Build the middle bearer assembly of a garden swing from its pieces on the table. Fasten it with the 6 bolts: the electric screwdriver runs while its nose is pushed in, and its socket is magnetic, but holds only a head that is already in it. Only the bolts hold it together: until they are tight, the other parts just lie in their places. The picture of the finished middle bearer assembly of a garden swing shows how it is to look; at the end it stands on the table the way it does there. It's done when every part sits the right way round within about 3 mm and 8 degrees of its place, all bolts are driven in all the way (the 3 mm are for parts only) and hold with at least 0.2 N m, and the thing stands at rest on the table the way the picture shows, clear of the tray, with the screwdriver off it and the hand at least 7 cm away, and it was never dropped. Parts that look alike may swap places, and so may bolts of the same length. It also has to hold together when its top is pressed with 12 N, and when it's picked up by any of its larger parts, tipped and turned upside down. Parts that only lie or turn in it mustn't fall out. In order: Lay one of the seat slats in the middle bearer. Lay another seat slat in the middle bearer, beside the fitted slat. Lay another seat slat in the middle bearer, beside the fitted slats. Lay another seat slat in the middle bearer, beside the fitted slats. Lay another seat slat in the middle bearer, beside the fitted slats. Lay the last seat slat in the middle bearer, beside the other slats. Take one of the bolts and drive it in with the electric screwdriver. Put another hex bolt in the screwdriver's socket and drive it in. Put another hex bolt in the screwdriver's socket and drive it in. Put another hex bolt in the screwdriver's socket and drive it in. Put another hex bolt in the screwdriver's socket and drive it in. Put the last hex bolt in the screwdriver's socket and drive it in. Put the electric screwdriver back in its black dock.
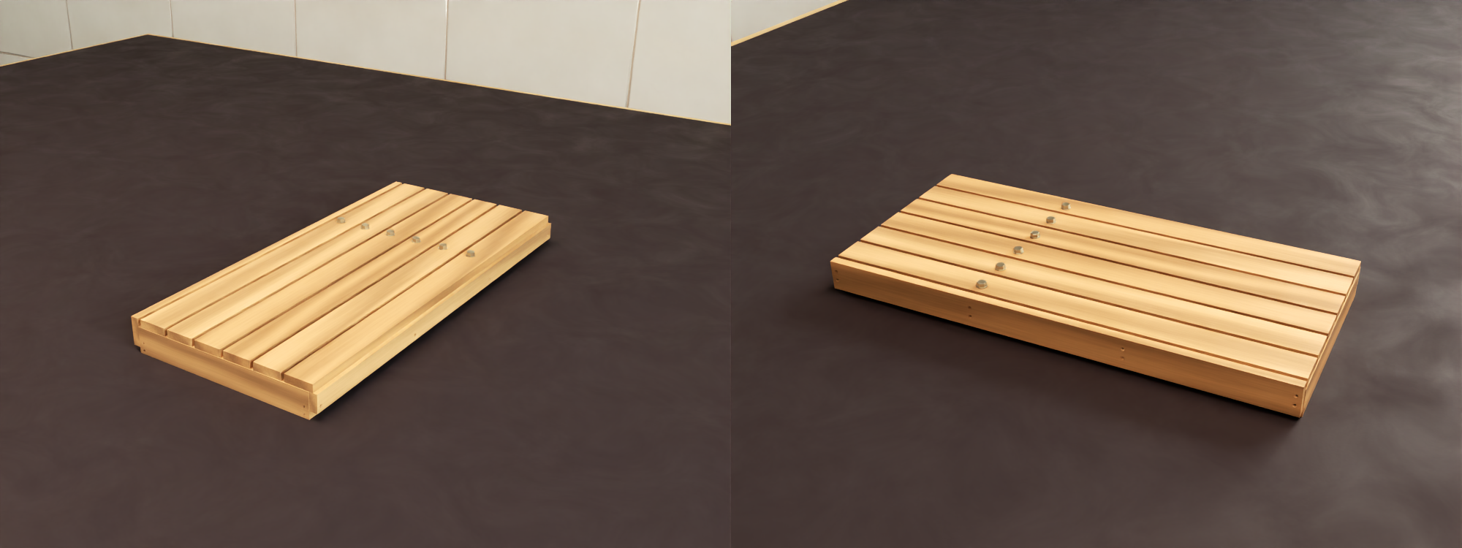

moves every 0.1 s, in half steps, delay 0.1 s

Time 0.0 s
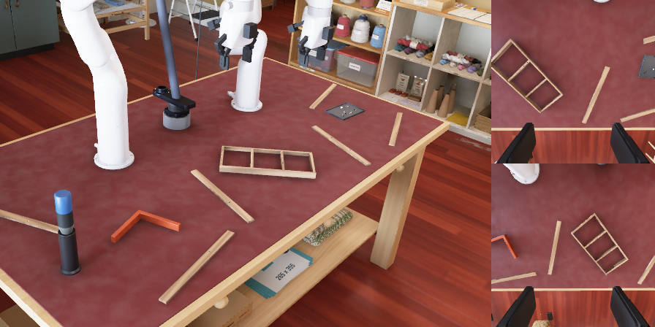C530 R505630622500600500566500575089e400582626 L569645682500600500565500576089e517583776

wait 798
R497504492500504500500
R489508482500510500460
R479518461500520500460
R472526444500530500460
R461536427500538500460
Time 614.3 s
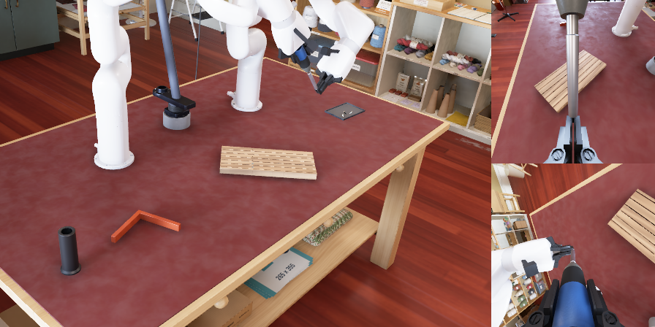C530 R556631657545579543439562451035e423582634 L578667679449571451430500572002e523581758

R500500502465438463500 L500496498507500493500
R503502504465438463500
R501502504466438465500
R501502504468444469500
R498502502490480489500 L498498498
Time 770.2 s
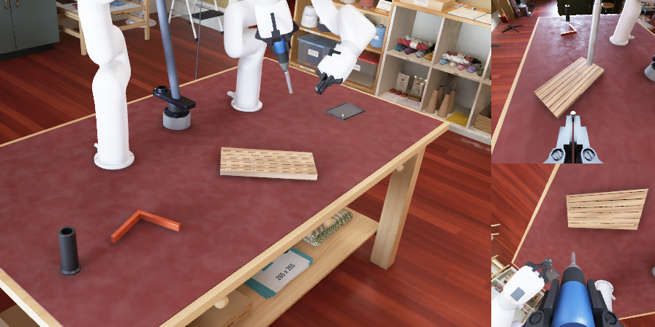C530 R540625654533592521406533505035e414581635 L578667679444563446430500572002e528581758

R547480488534510484500
R546498496528508487500
R536516508517504491500
R524518510507502495500
R510510509
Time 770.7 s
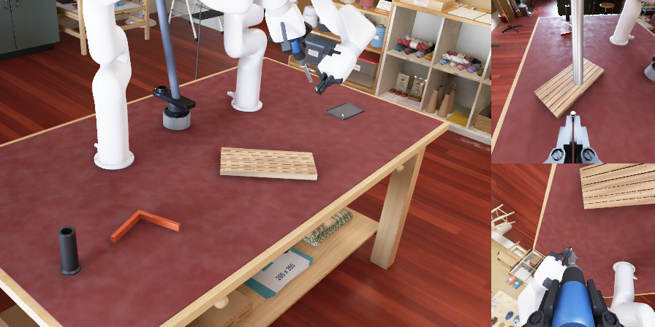C530 R551624653543581539410539519035e418581634 L578667679444563446430500572002e528581758

hold
hold
hold
hold
R500498500
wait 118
R502500500
R507508503
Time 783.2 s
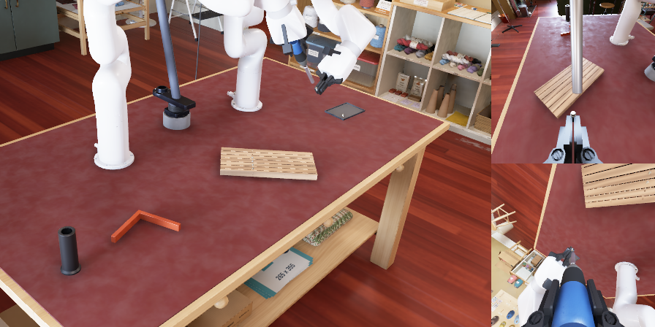C530 R551625654544581539410539519035e419581634 L578667679444563446430500572002e528581758

R513518506
R513524508
R513522506
R511514506
R510510509500500498500
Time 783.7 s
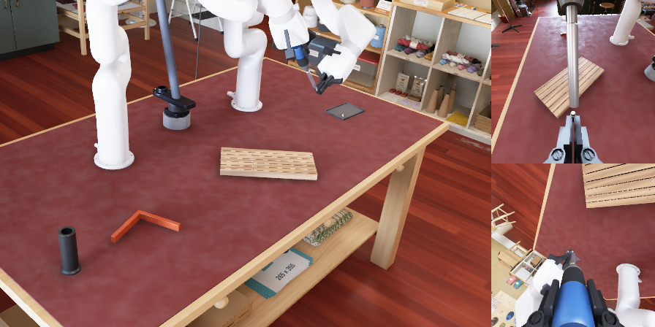C530 R554630655544581539410539519035e422581634 L578667679444563446430500572002e528581758

R507502507
R505500503 L500498500
R503498504
R503496504497498496500
R503498504487476484500
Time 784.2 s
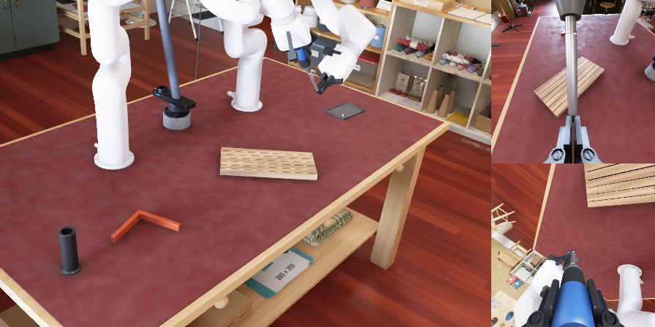C530 R556631656544581539410539519035e423582634 L578667679444563446430500572002e528581758

R502500502475452470500 L498498498502500498500
R500500500467440463500 L496498499505500495500
R500498502465440463500 L496498499509500492500
R502498502465438463500 L496498499512502490500
R502500502467438461500 L498498500512500490500
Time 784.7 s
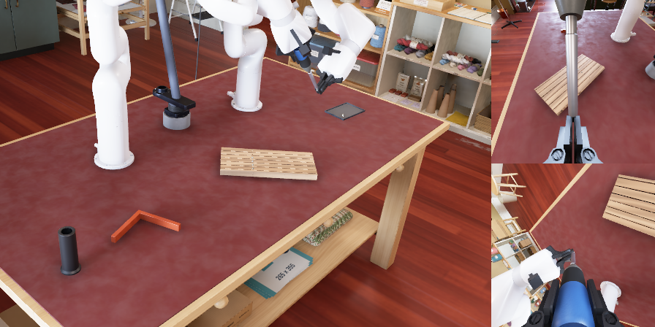C530 R556631656547579539422558475035e422581634 L578667679447567448430500571002e526581759

R502498500467436461500 L498496498512500488500
R501498504465438461500 L496498499511500490500
R502498502465440461500 L496498499507500495500
R502498502467438461500
R502500500467438463500
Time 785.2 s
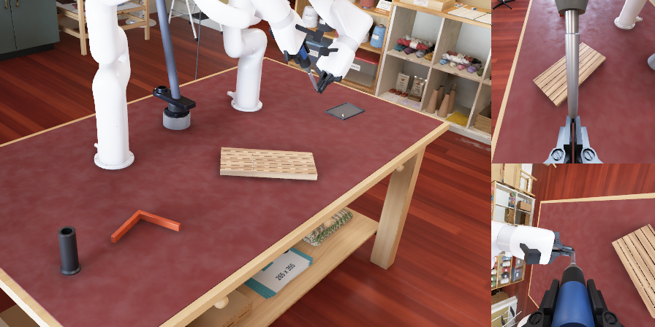C530 R556631656549576542471560425035e420581634 L578666680453576455429499571002e523581761

R502500500470444467500
R502500502490482488500
R502500500514522510500
R502500500526546522500
R500500500526546524500
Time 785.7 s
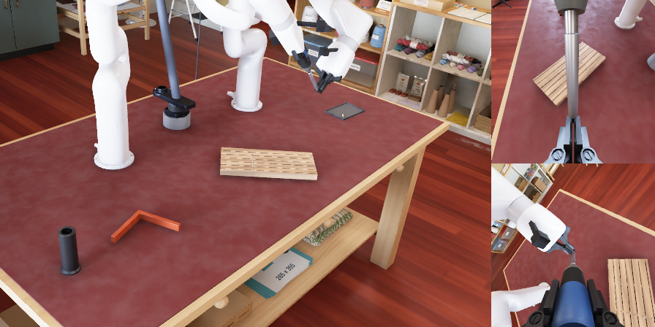C530 R556631656549575545502550414035e421581634 L578666680453576455429498571002e523581761

R502500502517532515500
hold
R502500502502504500500
hold
hold
hold
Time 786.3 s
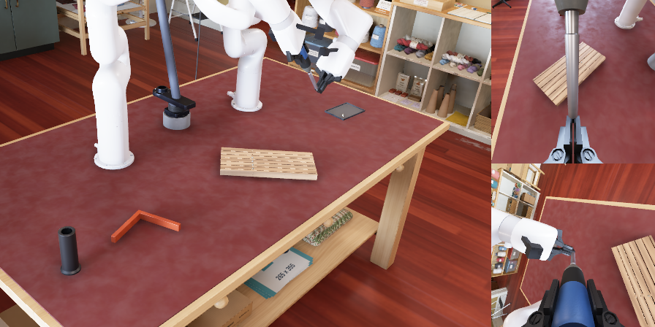C530 R556631656549576543477559422035e421581634 L578666680453576455429498571002e523581761

hold
hold
hold
hold
hold
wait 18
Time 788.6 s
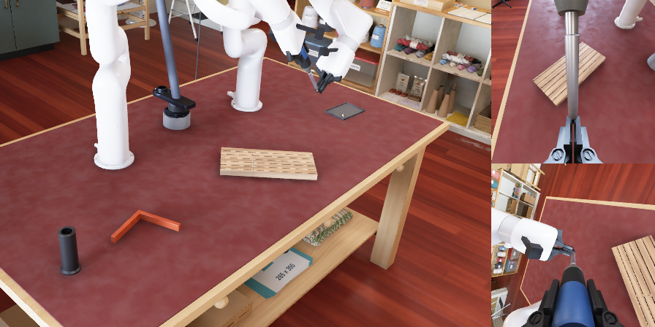C530 R556631656549576543477559422035e421581634 L578666679453576455429498571002e523581761

hold
hold
hold
hold
hold
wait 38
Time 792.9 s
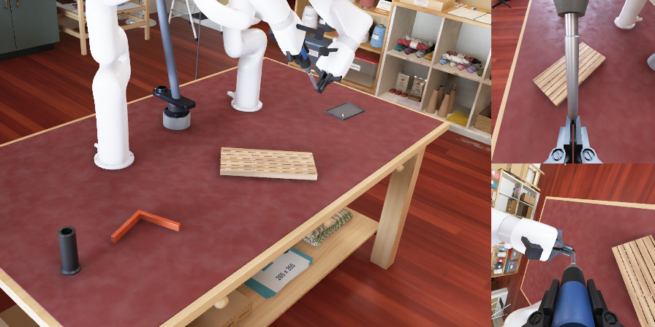C530 R556631656549576543477559423035e421581634 L578666679453576455430498571002e523581761

hold
hold
hold
hold
hold
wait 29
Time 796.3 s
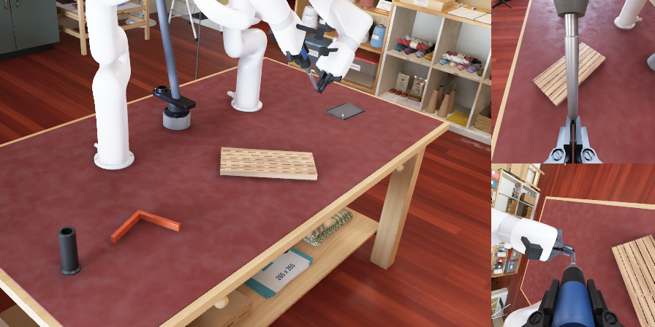C530 R556631656549576543477559422035e421581634 L578666679453576455430498571002e523581761

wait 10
L500500500500502500514
L500502498500500500504
L498502498500500500500
L498502500
hold
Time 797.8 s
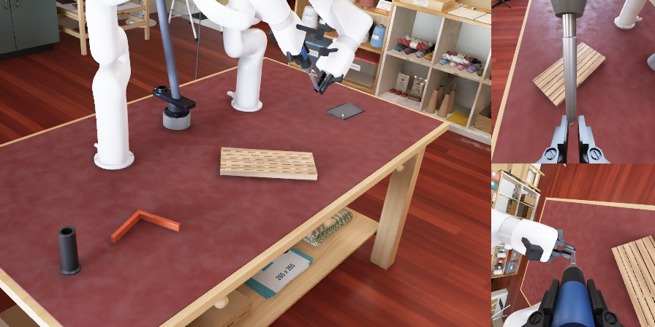C530 R556631656550575543477559423035e421581634 L577667679453576455430498571015e523581761

hold
hold
R495492497 L505492505
R488484492 L512482510
R471486485496502501500e472498491 L524472522501492496500
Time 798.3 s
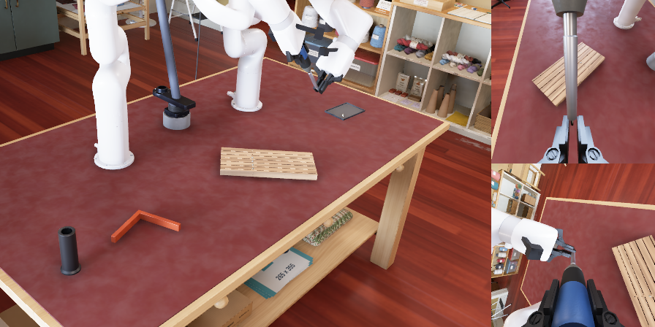C530 R556631656550575543477559423035e420581634 L578666679453576455430498571010e523581761

R448504480489502506500 L532468531507482493500
R430528483481504509500 L537474536512468490500
R422548483476504512500 L530492533518462487500
R420560485474504515500 L523508531522456486500
R420564483474504515500 L521514527522454486500
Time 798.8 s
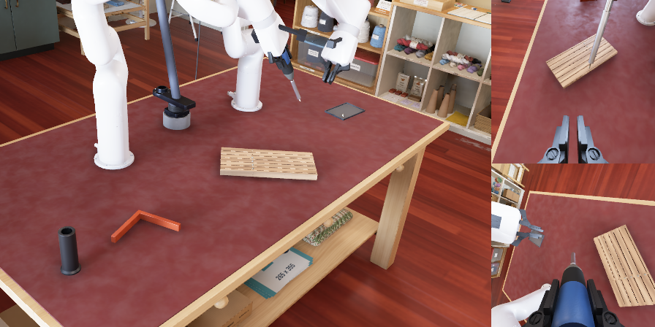C530 R543635652547583532472548417035e409581632 L585661687467582454417498556010e516582767

R420566485474504515500 L519520527524452488500
R418568485474504515500 L517522528527452489500
R419572487474504515500 L517522528529448491500
R427572486476504512500 L519522527528446495500
R443568489480504512500 L519522527528444497500
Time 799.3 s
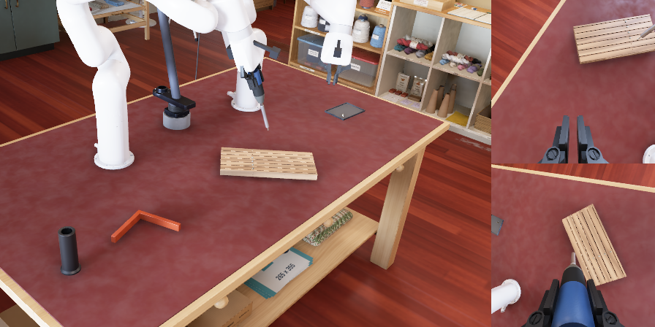C530 R520654647536593508464522409035e395583634 L591665695495594467401499512010e506583771

R461558494485502509500 L517522532528442499500
R478544500 L518522534527440502500
R490532502 L520524535525434506500
R498518502500500500500 L522528537524432508500
L521530539522430510500
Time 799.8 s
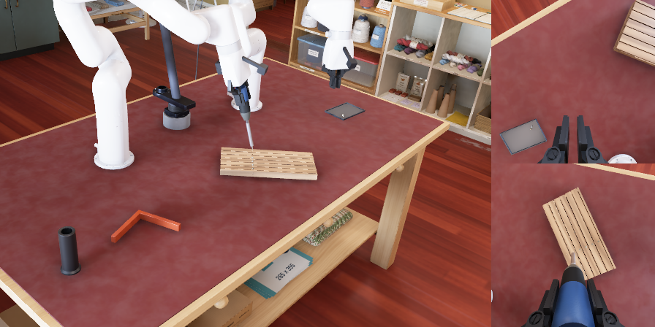C530 R513666646531595499461512408035e392584636 L595671703504599487407499464010e505583765

L519532541518428513500
L517532544516424513500
L517534544513422516500
L519532543509420515500
L521534543507418515500
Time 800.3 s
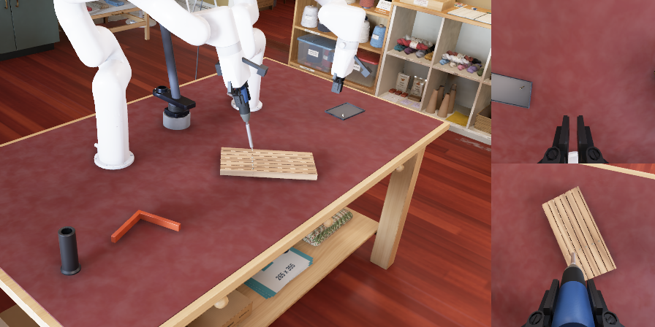C530 R513667646531595499461512408035e392584636 L600679714493600503454499411010e514581758

L523532539504420512500
L525534540502420512500
L525532540499420508500
L523532543499418508500
L521530541497420507500
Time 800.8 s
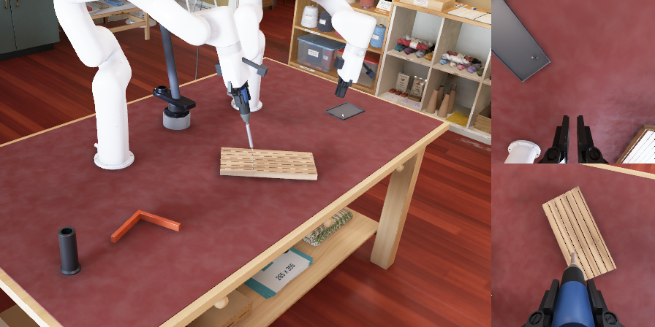C530 R513667646531595499461512408035e392584636 L605687724483599497518500402010e524581756

L521532541497420505500
L525534540496418503500
L525534538498420502500
L525534540498418500500
L523536541498420500500
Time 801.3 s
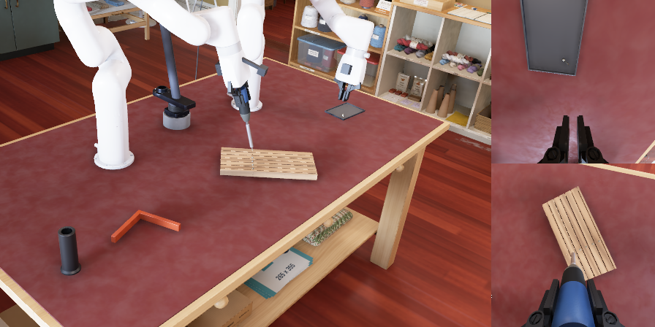C530 R513667646531595499461512408035e392584636 L612696735487597482583500444010e529581757

L523542539498422500500
L520548535500432500500
L515552526500446498500
L507548517500466498500
L502538510
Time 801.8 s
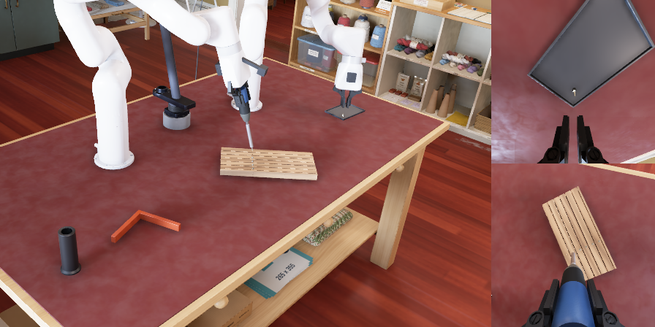C530 R513667646531595499461512408035e392584636 L617708743499597476600501500010e535582758

L502522502502498498500
hold
L502502498
hold
L500500500500500500500
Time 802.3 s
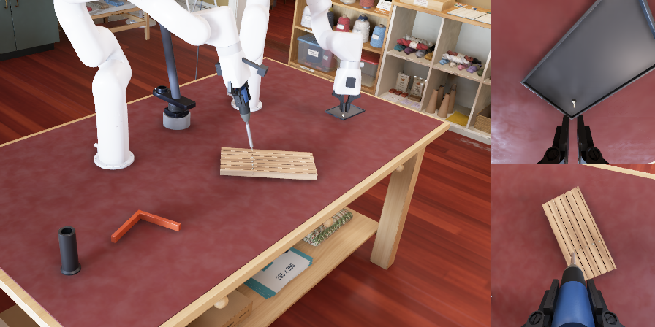C530 R513667646531595499461512408035e392584636 L617712744501597477600500503010e539583757

hold
hold
hold
hold
hold
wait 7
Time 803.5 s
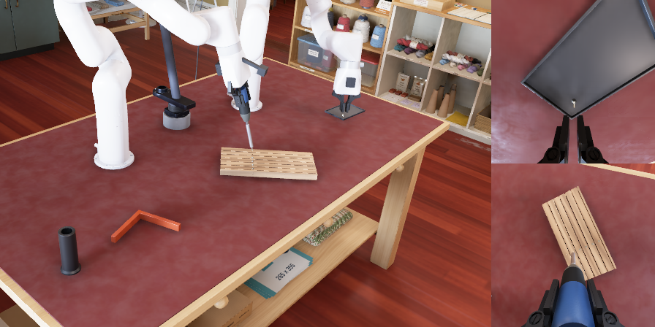C530 R513667646531595499461512408035e392584636 L617712744501597477600500503010e539583757

hold
hold
hold
hold
hold
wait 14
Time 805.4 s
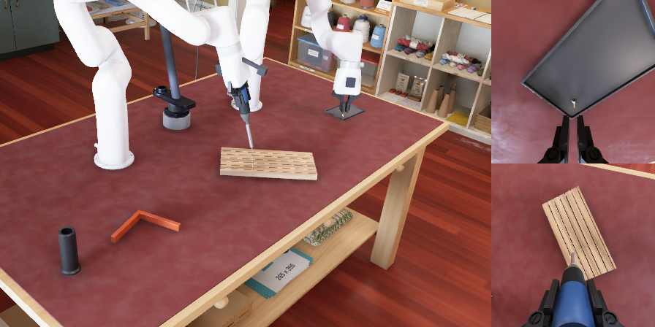C530 R513667646531595499461512408035e392584636 L617712744501597477600500503010e539583757

hold
hold
hold
hold
hold
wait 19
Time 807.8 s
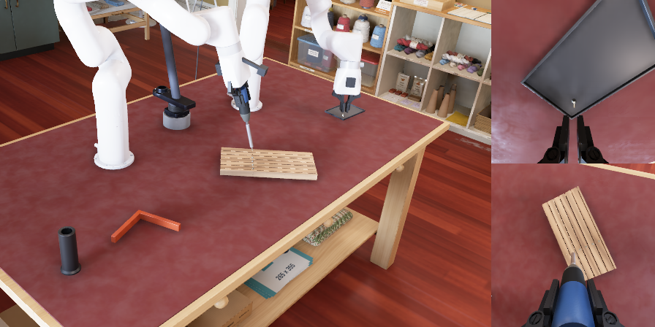C530 R513667646531595499461512408035e392584636 L617712744501597477600500503010e539583757

hold
hold
hold
hold
hold
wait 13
